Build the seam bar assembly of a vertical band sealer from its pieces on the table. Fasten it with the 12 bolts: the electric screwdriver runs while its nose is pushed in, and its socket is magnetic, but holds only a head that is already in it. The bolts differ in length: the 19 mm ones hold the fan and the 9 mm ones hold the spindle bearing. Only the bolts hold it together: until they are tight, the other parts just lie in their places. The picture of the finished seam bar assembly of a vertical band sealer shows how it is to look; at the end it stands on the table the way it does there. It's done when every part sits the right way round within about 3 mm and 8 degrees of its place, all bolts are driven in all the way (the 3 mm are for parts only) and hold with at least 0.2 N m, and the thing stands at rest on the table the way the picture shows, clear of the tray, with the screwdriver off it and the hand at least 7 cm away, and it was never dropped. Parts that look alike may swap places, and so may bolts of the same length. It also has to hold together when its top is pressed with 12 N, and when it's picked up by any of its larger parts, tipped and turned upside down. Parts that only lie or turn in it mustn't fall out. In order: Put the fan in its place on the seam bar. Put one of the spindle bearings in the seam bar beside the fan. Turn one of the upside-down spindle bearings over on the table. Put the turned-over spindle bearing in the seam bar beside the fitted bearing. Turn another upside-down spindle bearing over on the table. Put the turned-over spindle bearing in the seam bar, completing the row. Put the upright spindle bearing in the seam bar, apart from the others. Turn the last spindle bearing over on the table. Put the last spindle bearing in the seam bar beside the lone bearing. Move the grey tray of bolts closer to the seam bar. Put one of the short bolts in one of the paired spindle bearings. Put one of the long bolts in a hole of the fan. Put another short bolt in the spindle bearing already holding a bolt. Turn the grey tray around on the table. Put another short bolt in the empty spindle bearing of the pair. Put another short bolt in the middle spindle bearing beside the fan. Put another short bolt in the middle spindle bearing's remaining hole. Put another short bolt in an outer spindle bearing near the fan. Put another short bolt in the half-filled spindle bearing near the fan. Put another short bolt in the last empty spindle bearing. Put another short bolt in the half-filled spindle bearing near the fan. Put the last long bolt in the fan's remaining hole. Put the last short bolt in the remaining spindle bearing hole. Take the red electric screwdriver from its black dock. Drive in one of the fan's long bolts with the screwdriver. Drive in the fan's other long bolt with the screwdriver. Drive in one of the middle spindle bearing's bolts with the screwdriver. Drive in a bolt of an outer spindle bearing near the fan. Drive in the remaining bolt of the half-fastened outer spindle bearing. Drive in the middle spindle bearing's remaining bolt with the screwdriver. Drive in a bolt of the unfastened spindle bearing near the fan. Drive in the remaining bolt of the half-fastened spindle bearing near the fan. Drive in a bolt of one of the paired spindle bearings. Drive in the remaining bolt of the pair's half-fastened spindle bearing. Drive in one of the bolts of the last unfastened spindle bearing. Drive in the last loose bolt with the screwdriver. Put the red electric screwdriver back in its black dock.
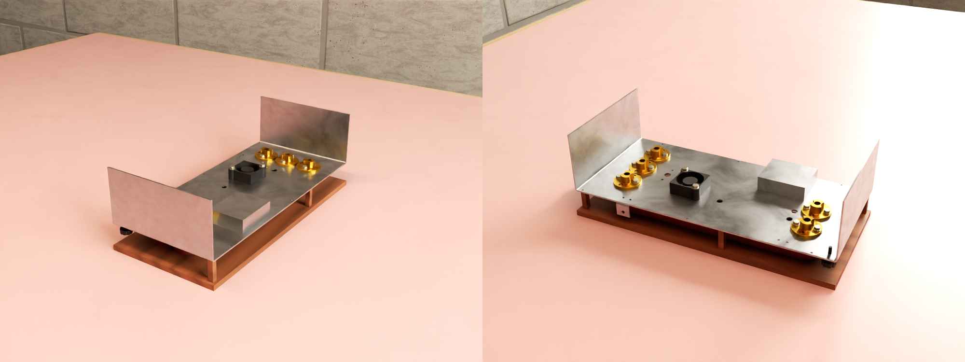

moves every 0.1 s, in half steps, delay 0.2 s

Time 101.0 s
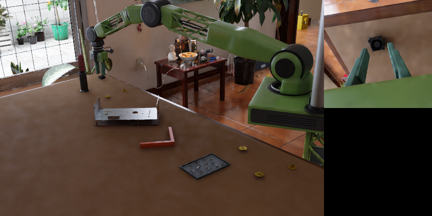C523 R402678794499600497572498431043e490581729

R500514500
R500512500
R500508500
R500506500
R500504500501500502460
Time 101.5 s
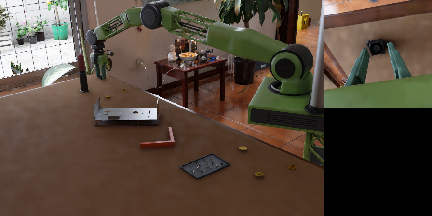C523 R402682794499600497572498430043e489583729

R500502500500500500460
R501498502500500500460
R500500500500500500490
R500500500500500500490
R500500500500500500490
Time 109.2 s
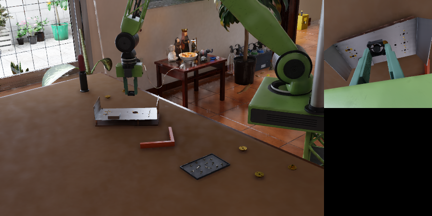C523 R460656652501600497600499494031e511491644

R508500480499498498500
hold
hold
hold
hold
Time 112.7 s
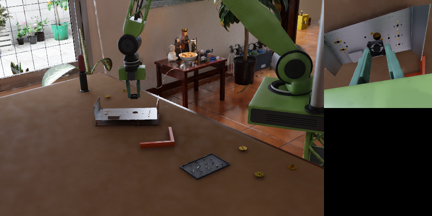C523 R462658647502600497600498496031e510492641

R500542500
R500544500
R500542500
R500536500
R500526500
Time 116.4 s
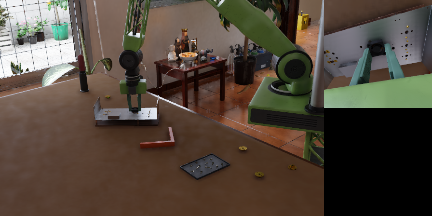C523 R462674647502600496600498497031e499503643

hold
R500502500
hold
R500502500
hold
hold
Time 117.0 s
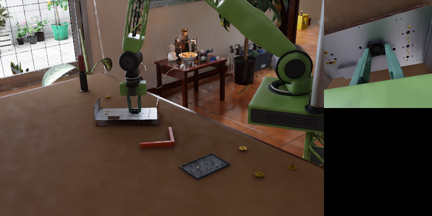C523 R462675647502600496600498497031e498504643

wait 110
R500502500500500500514
R500500500500500500510
hold
R500500500
R500500500
R500498500
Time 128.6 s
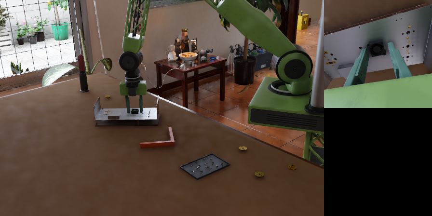C523 R462675647502600496600498497040e498504643

R500494500
R500490500
R500482500
R500468500
R499454498
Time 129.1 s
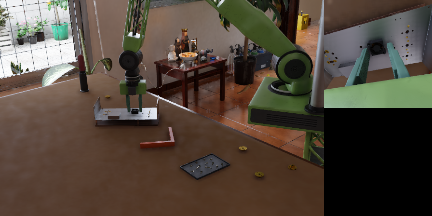C523 R462673647502600496600498497041e499502643

R499442498
R499436498
R502436499
R500446500
R501464502
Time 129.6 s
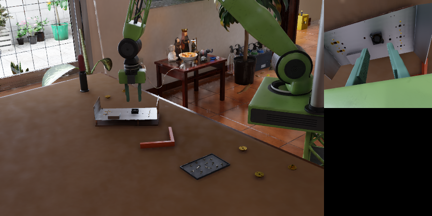C523 R462658646501600496600499497041e510491641

R499478503
hold
hold
hold
hold
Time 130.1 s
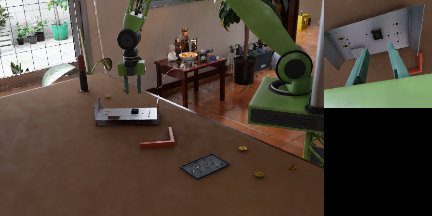C523 R462652647502600496600498497041e514488641

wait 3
B498502500
B493504499
B488506499
R502498499 B483509498
B479511498
B474514497
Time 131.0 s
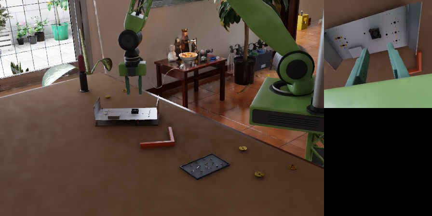C523 R464652644501600496600498497041e517488637

B470517497
B465519496
B461520496
B457522495
B454524495
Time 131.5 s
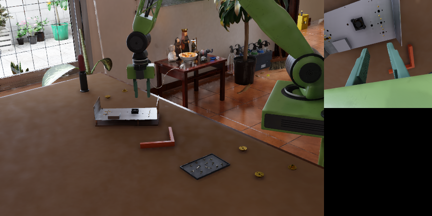C523 R476652632502600496600498496041e529488624

B450526495
B447527494
B444529494
B441530494
B438530494
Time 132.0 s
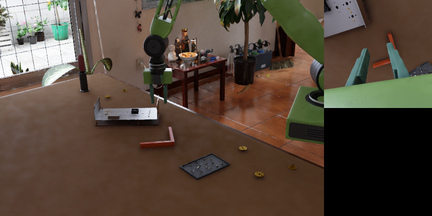C523 R492652615501600496600498494041e545488608

B436531493
B434532493
B433532493
B432532493
B431532493
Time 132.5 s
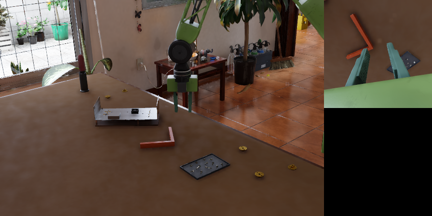C523 R519652587501600496600498491041e573488576

B431532493
B431532492
B431531492
B431529493
B433528494
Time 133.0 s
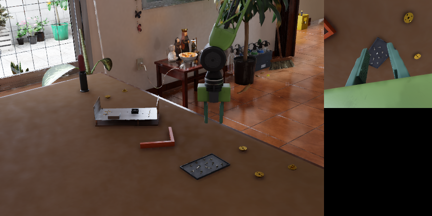C523 R545652560501600496599498488041e599488548

B435528493
B437527493
B438526494
B441524494
B444522494
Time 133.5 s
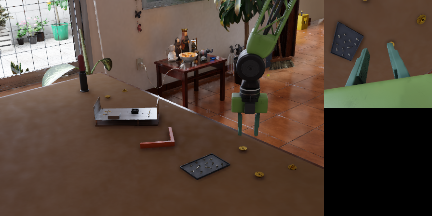C523 R570652535501600496599498486041e623488521

B448521494
B451520495
B454517496
B458515496
B463515496
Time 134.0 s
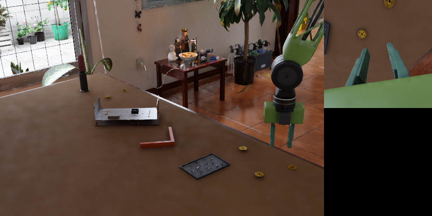C523 R590652515501600496599498484041e643488501

B468513497
B473510497
B477508498
B482506498
B487505499
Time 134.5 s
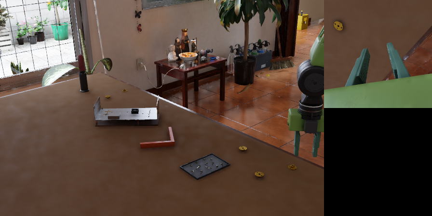C523 R602652502501600496598498483041e654488488

B493503499
hold
hold
hold
hold
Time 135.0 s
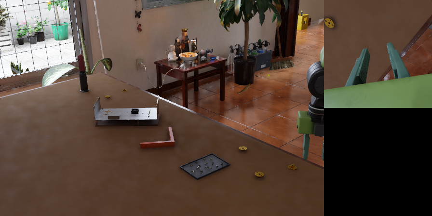C523 R606652499501600496598498482041e657488486

hold
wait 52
R500498500
R501494502
R501492502
R500490506500502500500
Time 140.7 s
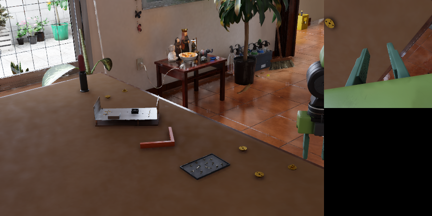C523 R606652499501600496598498482041e657487486

R499492515500506500500
R498496530500510500500
R495506546500516500500
R495518559500520500483
R495530572500524500500
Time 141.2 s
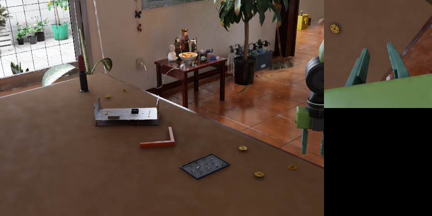C523 R605651505501600496597498475041e658488490

R495542578502528499500
R494552576502530499500
R495556572500530500500
R495560567500530500500
R495560559502526499500
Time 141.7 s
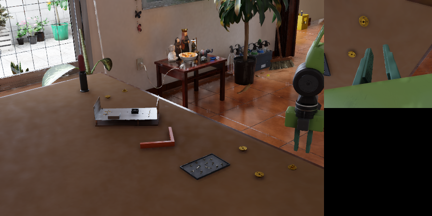C523 R604662524500600496587498452024e652497505

R494558544503522501500
R496548531503516501500
R498538520500510500500
R499526511500506500500
R499516504
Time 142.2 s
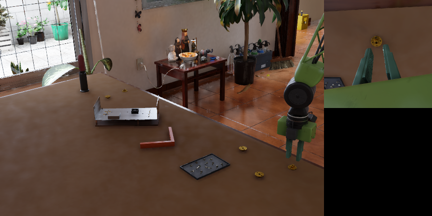C523 R603676535500600496577498437024e645509515

R500506500
hold
hold
hold
hold
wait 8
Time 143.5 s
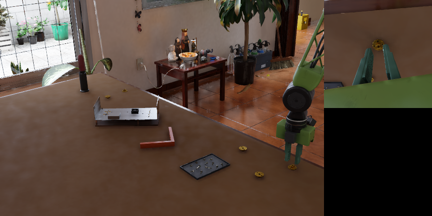C523 R603678536499600496577498436024e644510516

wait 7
R500502500500500500503
R500504500500500500503
R500508500500500500495
R502514499
R502518499500502500500
R502518499
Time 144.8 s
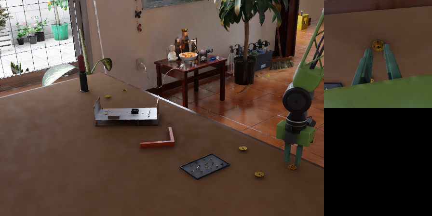C523 R603680536499600496577498436022e643512516

R501516502
R500512500
R500508500
hold
hold
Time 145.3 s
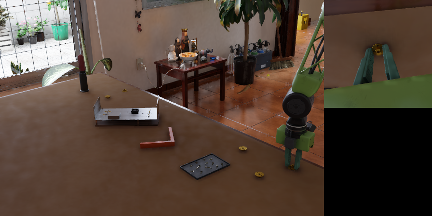C523 R603683536499600496576498435022e641514517

R500500500500500500478
hold
hold
hold
hold
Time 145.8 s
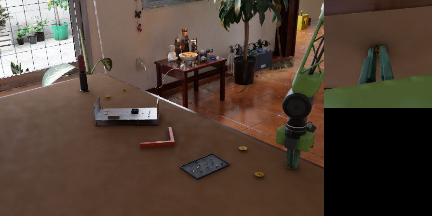C523 R604684536499600496576498435010e641514517

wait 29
R500498500
R500496500
R500494500
R500492500
R500484500
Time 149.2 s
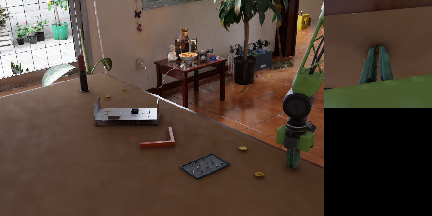C523 R604683536499600496576498435009e642514517

R500472500
R502466499
R500466500
R500468500
R500474500
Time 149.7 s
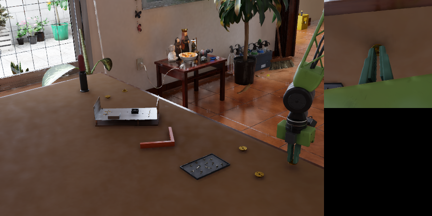C523 R604677536499600497576498435009e645509515

R500484500
R500494500
hold
hold
hold
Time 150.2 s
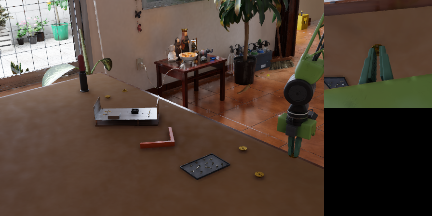C523 R604672536499600496576498435009e647506514

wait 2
B501500500
B505498500
B513495501
B522492501
B530489502
B537487502
B544484502
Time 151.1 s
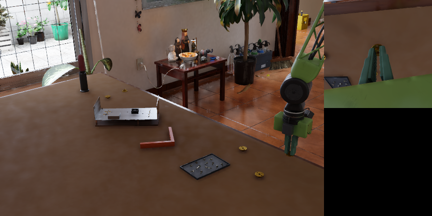C523 R600672539499600497576498435009e644506518

B550481503
B556479503
B560478504
B563476504
B565475504
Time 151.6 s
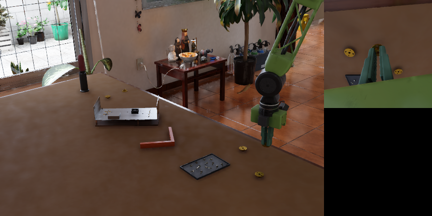C523 R581672560499600496577498436009e623506542

B567475503
B567474503
B566474504
B564475504
B561476504
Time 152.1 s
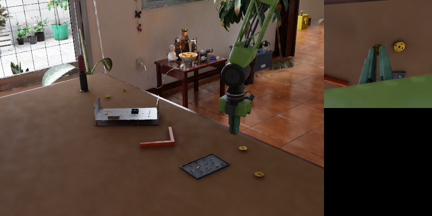C523 R557672588500600496578498437009e598506570

B558477503
B553479503
B547481503
B541483502
B534486502
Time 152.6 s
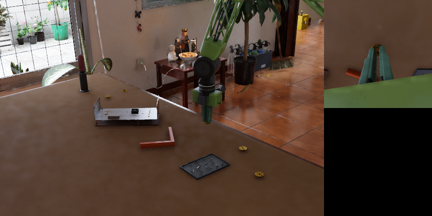C523 R535672611500600496578498438009e578506593

B526489501
B518493501
B510496500
hold
hold
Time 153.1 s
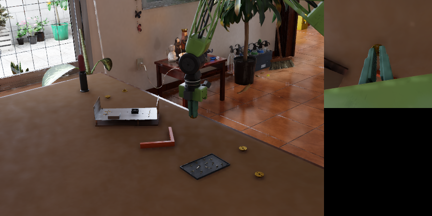C523 R524672623500600496579498438009e569506603

hold
hold
hold
hold
hold
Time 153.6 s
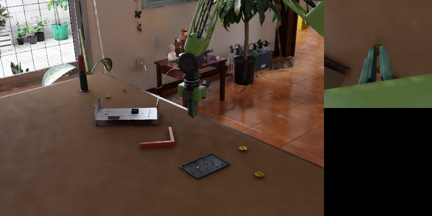C523 R524672623500600496579498438009e569506603

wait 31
R500498500
R500496500
R500492500
R498488501500502500500
R496480501500506500500
R494472502500512500500
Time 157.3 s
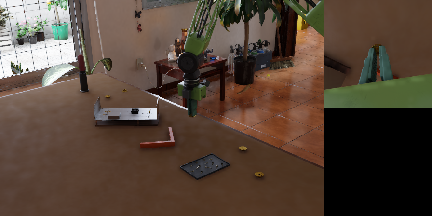C523 R524671623500600496578498438009e570505603

R491466503500520500500
R487464506500526500500
R484462508500532500500
R482460508500536500500
R480462509500538500500
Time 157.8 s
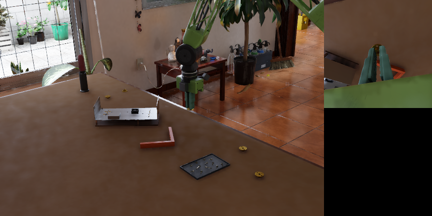C523 R521662624499600497565498424009e574500601

R478466510500538500500
R476468510500538500500
R476470510500538500500
R474472511500536500500
R474474511500536500500
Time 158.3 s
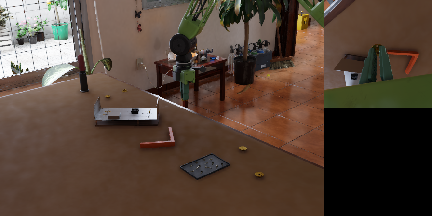C523 R516653627498600497538498407009e576497600

R474476511500538500500
R475480513500538500500
R473484513500538500500
R472488512500538500500
R472488512500538500500
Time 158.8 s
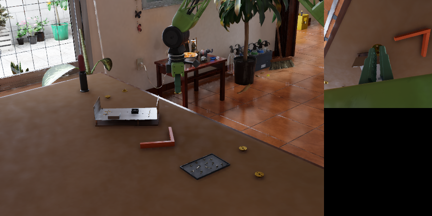C523 R509647630497600498500498400009e577497600

R472488512501538502500
R472492512501538502500
R470496512500536500500
R470504512500536500500
R470506512500538500500
